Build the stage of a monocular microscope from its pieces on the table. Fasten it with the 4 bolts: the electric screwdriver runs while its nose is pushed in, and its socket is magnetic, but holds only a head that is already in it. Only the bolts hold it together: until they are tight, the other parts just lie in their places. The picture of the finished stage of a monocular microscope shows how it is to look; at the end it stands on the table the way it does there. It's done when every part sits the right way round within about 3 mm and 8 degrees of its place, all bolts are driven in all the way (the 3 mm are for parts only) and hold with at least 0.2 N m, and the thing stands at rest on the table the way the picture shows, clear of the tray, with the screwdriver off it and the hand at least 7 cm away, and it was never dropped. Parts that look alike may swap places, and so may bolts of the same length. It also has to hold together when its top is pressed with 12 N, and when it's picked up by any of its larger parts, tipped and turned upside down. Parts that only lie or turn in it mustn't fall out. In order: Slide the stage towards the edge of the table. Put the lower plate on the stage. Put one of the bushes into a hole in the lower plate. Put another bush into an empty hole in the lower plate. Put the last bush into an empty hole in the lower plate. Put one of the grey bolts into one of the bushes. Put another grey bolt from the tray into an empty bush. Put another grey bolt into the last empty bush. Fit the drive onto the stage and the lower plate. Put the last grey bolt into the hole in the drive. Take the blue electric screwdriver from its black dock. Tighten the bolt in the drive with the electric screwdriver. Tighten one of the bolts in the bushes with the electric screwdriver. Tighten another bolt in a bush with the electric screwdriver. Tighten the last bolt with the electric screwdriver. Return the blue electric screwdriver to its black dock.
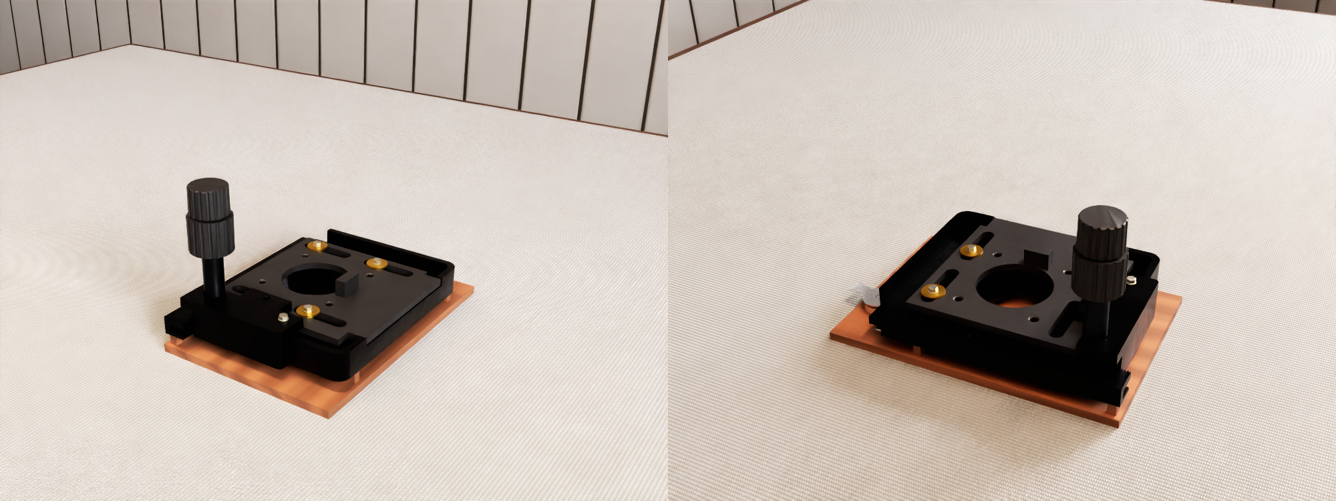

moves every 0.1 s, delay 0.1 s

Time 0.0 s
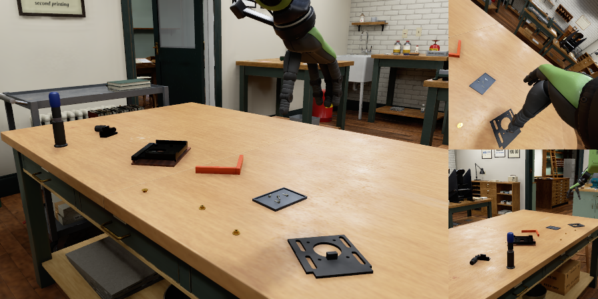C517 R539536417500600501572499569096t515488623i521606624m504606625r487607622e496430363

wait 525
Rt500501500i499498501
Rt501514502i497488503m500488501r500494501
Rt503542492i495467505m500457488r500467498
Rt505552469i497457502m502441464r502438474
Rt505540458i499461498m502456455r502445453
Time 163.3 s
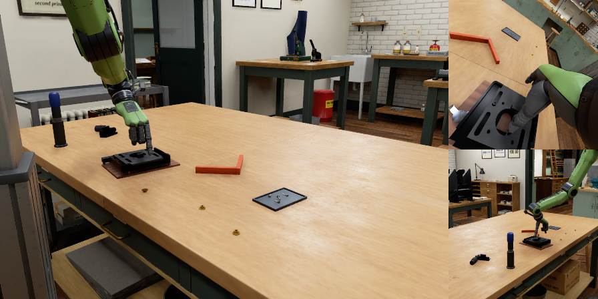C517 R440586518504600504557501418072t515488623i515606624m506543577r490541566e431508472

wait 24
Rt500503501i500497501
Rt500511502i500489502
Rt500511501i500489501
Rt500512500i500487498
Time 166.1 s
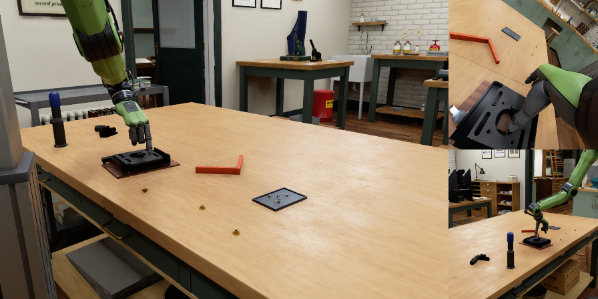C517 R440586518504600504557501418057t515497625i515596626m506543575r490541566e431508472

Rt500509496i500489491
Rt500510491i501486483
Rt501512483i501489485
Rt501509486i501490491
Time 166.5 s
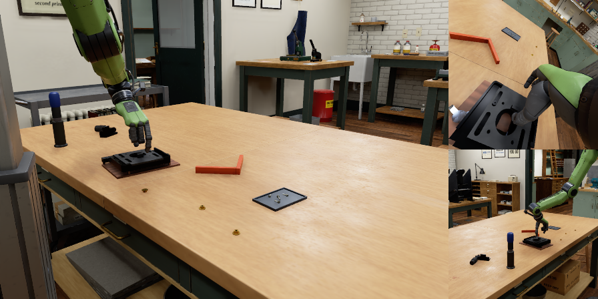C517 R440586518504600504557501418038t515509619i516580613m506543575r490541566e431508472

Rt501511491i501490498
Rt500511497i500495500
Rt501510499i501495500
Rt499500499i500498499
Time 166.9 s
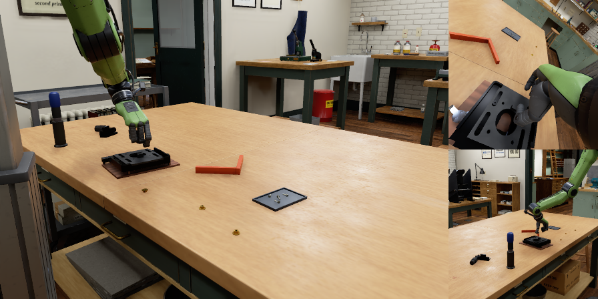C517 R440586518504600504557501418018t517524607i517570608m506543575r490541566e431508472

Rt500502498i501493497m500500498r500500499
Rt501508497i502488495m501500497r500500497
Rt502516495i503484493m501500497
Ri502489496m500500497r500500497
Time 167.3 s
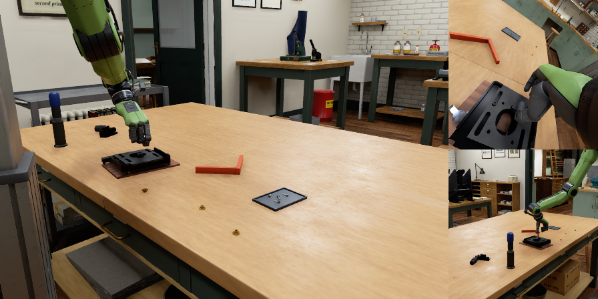C517 R440586518504600504557501418008t517528605i519561604m506543572r490541564e431508472

Rt500496502i498509504m500500502r500499503
hold
R500499499i498511505m500500502
R503498494499499500500m500501502
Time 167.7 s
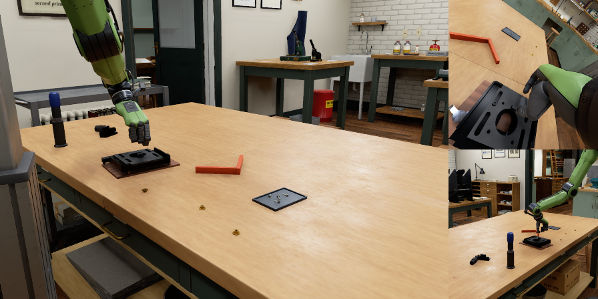C517 R440586518504600504557501418009t518529605i518565607m507543573r490540566e431508472

R507498486498498499500
R507502474499496499500
R505507463501495500500
R502510457502495501500
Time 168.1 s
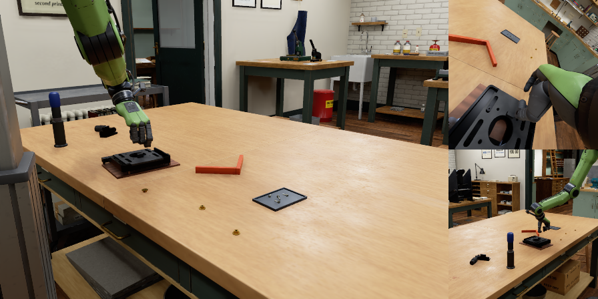C517 R443586511505600503561499421013t518528606i517566608m507544575r490540566e435511461

R502511456502495501500
R503512457501496501500
R505513457500497501500
R508515460498498501500
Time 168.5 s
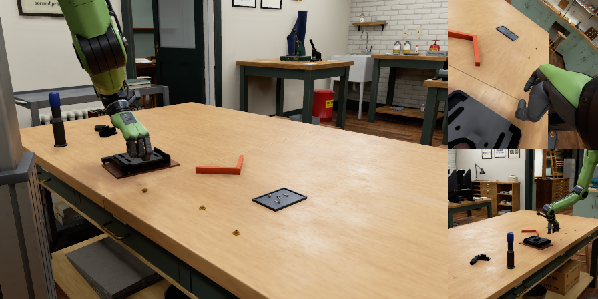C517 R444591492503600505566502425013t518527606i517566608m507544575r490540566e441513442

R512518462496498500500
R510518469496498501500
R506517477497498501500
R501512485498498502500
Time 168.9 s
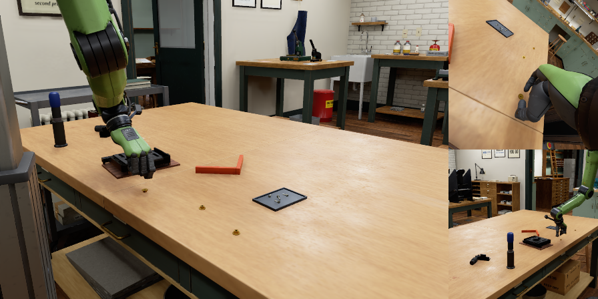C517 R448598477502600501568499427013t518527606i517566608m507544575r490540566e442513434

R498507491
R498503496
hold
hold
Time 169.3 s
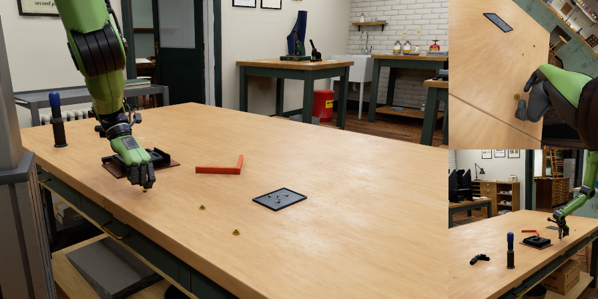C517 R448601474500600500569500428013t518527606i517566608m507544575r490540566e442513433

R499500500
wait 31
R500501500
R501502501
R501504502500499500500
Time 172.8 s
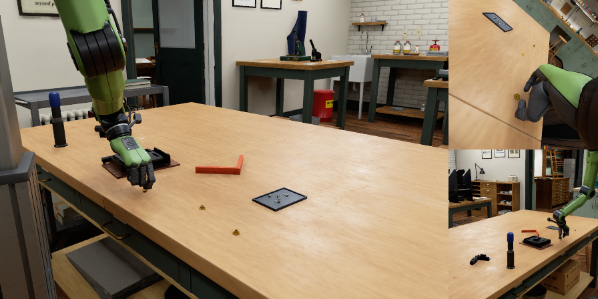C517 R448601474500600500569500428013t518527606i517566608m507544575r490540566e442513433

R502505503
R502505503500500500500
R501504503
R501503502
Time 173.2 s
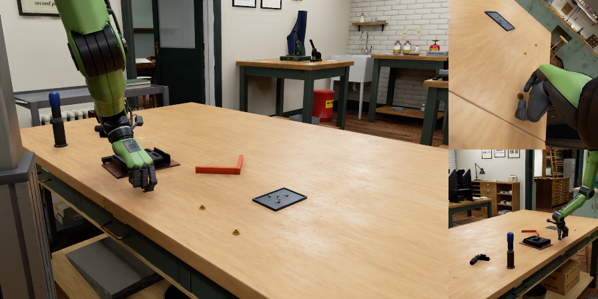C517 R449603475500600500569500428013t518527606i517566608m507544575r490540566e441513436

R501503502
R502504502
R501503501
hold
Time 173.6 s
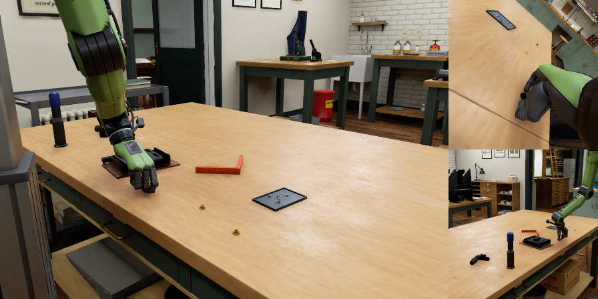C517 R449605476500600500569500428013t518527606i517566608m507544575r490540566e441513437

R500501500
R500502499
hold
R499501500
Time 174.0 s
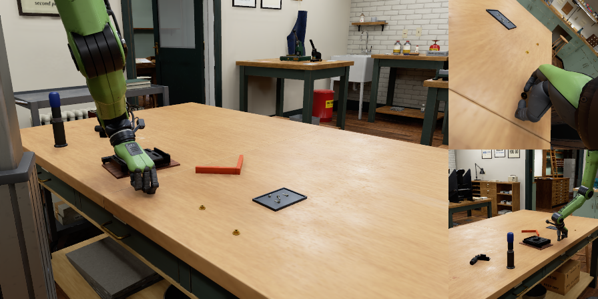C517 R449605476500600500569500428013t518527606i517566608m507544575r490540566e441513437

hold
R500502501500501500500
hold
R500500500500500500500
hold
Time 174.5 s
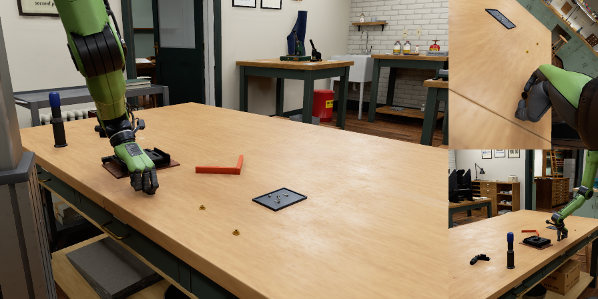C517 R449606476500600500569500427013t518527606i518566607m507544575r490540566e440513438

R500500500
hold
Ri500501501
hold
Ri499501501
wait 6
Rt500501500i500500501
R499499500
Ri500499500
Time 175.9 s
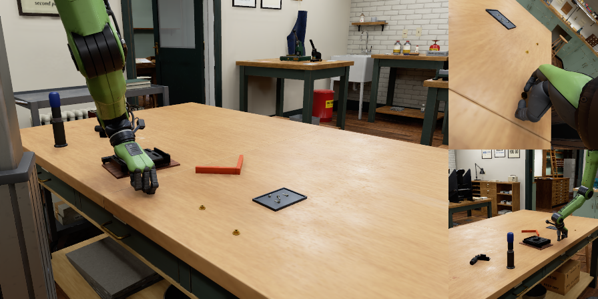C517 R449605476500600499569499428012t518528606i517566608m507544575r490540566e441513437

R500499500t500502500i500497499m500500498r500501499
R500499500m500500497r500500497
Rt500502500m500500497
Ri500498499m500500497r500500497
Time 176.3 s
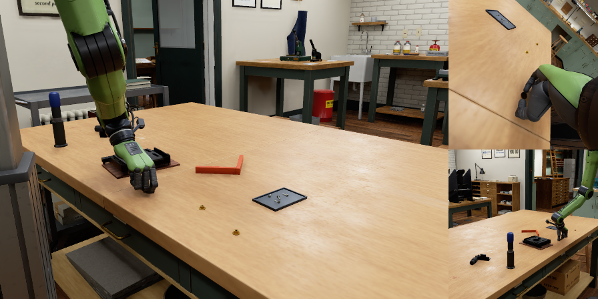C517 R449605476500600499569500428009t518530606i518564607m507544572r490540563e441513437

Rt500502499m500500497r500501498
Rm500500497r500501498
Ri500499500
Rt500501500i500499500
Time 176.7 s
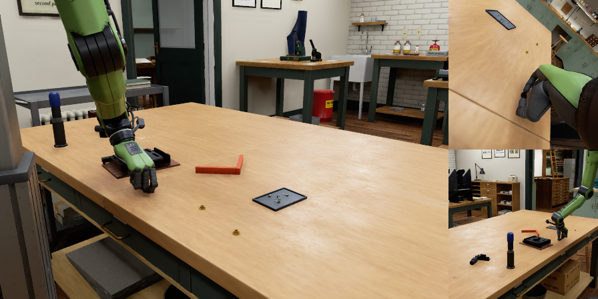C517 R449605476500600499569500428006t518532605i518562607m507544568r490541561e441513437

Ri500499500
Rt500501500i500499500
Rt500501500i500498500r500500499
Rt500501500
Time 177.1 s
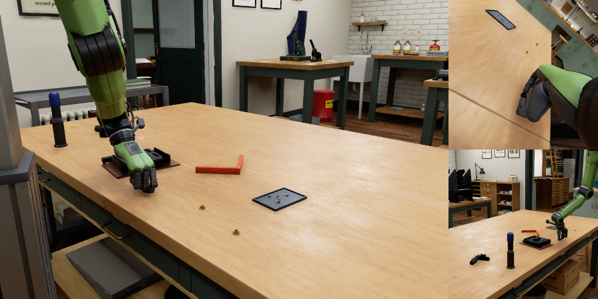C517 R449605476500600499569500428005t518533605i518561607m507544568r490541561e441513437

Rt500501500
Ri500499500
Rt500501500
Ri500498500
Rt500501500
hold
Rt500502500
hold
R500499499
R500498499500499500500
